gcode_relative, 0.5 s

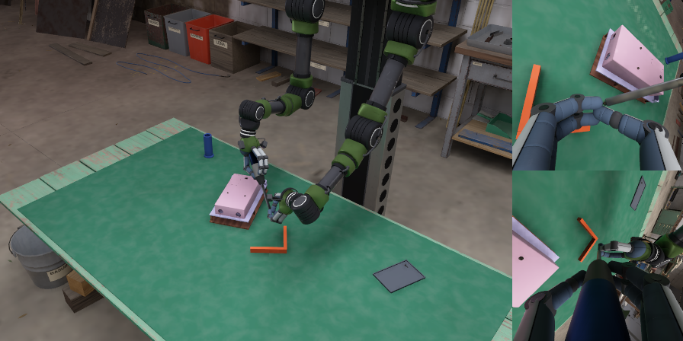R 513 -80 214, 33 69 -64, -14 71 70, 26, tips 0 -22 144, 12 22 146, -12 21 145. L 561 28 115, 2 -66 -75, -69 -55 47, 0, tips 0 3 128, 12 -3 130, -12 -3 130. Base. Camera 1633 961 1231, -61 -57 -55, -68 73 -1

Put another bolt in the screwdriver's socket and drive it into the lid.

T1 G91 G1 X0.0 Y0.0 Z0.0 A0.0 B0.0 C0.0 S11.3
T2 G91 G1 X1.1 Y2.2 Z2.1 A6.6 B-4.5 C-1.3 S0.0
